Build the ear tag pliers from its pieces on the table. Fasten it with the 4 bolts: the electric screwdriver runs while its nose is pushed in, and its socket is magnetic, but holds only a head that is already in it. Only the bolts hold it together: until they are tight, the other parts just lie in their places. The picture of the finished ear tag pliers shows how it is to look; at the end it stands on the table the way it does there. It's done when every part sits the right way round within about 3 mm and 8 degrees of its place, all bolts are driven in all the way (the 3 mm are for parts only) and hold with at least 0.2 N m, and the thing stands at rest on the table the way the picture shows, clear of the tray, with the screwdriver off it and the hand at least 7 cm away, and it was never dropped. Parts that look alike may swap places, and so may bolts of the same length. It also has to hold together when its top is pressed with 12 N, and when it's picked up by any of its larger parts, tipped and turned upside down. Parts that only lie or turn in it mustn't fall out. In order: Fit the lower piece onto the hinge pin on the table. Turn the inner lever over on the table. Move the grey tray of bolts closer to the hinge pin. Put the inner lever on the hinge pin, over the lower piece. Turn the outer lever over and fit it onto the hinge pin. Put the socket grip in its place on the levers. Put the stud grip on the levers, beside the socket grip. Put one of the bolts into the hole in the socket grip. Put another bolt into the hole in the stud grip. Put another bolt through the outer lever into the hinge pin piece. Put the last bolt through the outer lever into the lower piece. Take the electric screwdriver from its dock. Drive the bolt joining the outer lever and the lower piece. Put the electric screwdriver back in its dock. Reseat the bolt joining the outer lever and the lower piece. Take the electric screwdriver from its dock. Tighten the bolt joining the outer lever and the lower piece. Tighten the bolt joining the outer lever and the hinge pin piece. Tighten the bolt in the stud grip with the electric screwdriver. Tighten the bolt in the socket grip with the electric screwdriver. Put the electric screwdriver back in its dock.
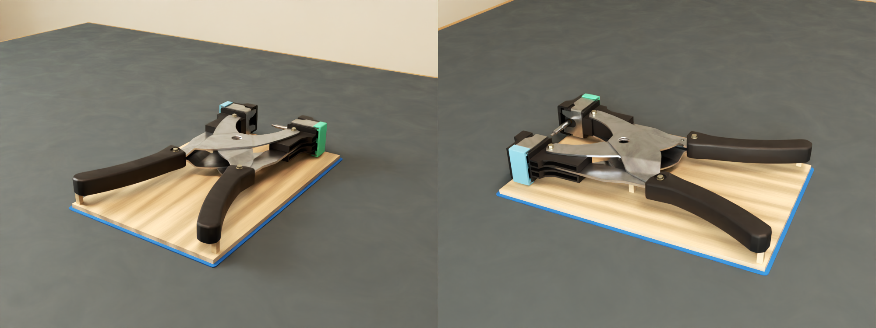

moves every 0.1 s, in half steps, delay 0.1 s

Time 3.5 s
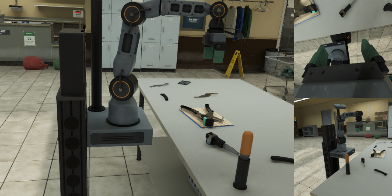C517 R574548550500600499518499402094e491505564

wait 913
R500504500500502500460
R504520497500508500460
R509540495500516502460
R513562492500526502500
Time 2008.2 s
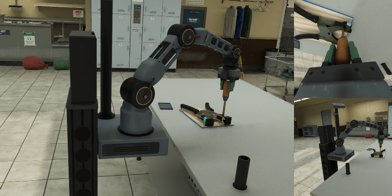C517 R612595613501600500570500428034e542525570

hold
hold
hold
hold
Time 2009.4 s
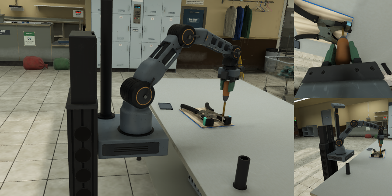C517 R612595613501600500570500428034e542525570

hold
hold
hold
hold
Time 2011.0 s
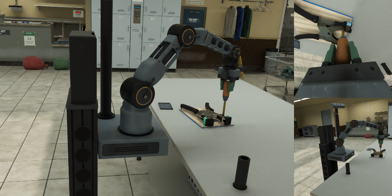C517 R612595613501600500570500428034e542525570

hold
hold
hold
hold
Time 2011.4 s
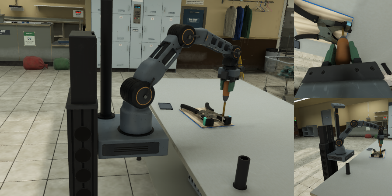C517 R612595613501600500570500428034e542525570

hold
hold
hold
hold
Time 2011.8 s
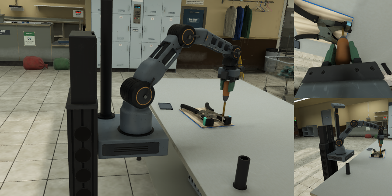C517 R612595613501600500570500428034e542525570

hold
hold
hold
hold
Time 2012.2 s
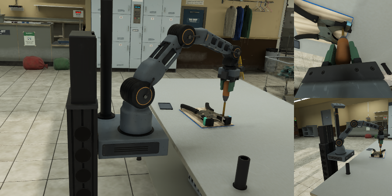C517 R612595613501600500570500428034e542525570

hold
hold
hold
hold
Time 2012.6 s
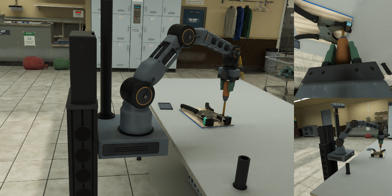C517 R612595613501600500570500428034e542525570

hold
hold
hold
hold
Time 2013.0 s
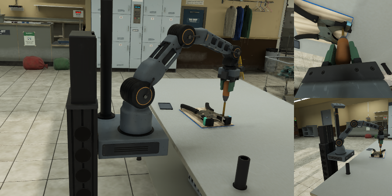C517 R612595613501600500570500428034e542525570

hold
hold
hold
hold
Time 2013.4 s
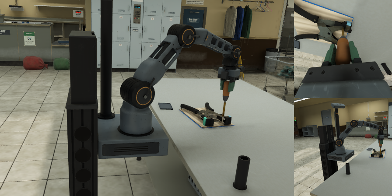C517 R612595613501600500570500428034e542525570

hold
hold
hold
hold
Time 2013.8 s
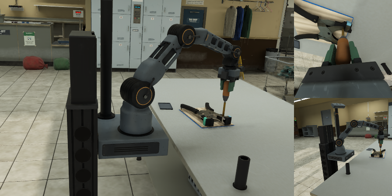C517 R612595613501600500570500428034e542525570

hold
hold
hold
hold
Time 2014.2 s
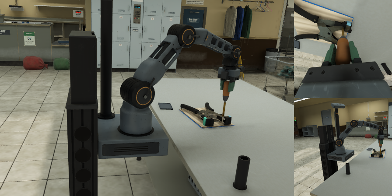C517 R612595613501600500570500428034e542525570

hold
hold
hold
hold
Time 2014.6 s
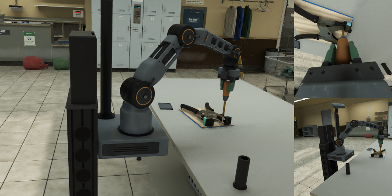C517 R612595613501600500570500428034e542525570

hold
hold
hold
hold
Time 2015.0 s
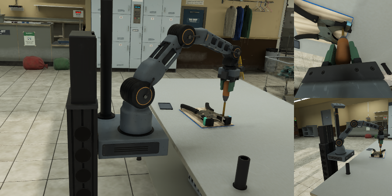C517 R612595613501600500570500428034e542525570

hold
hold
hold
hold
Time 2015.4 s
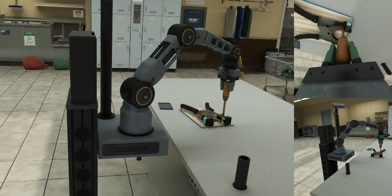C517 R612595613501600500570500428034e542525570

hold
hold
hold
hold
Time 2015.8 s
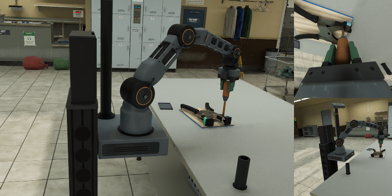C517 R612595613501600500570500428034e542525570

hold
hold
hold
hold
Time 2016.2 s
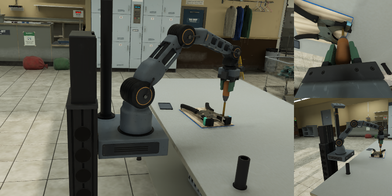C517 R612595613501600500570500428034e542525570

hold
hold
hold
hold
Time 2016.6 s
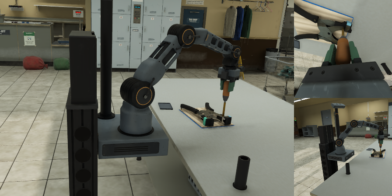C517 R612595613501600500570500428034e542525570

hold
hold
hold
hold
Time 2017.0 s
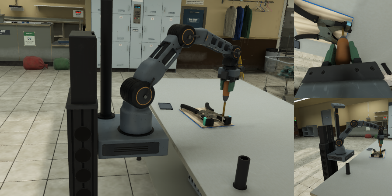C517 R612595613501600500570500428034e542525570

hold
hold
hold
hold
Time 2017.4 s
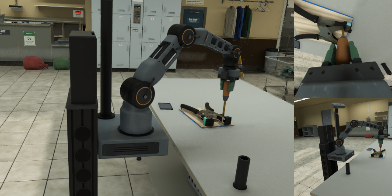C517 R612595613501600500570500428034e542525570

hold
hold
hold
hold
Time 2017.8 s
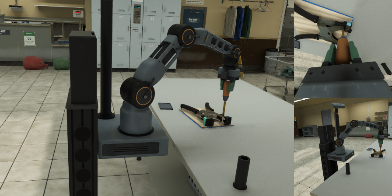C517 R612595613501600500570500428034e542525570

hold
hold
hold
hold
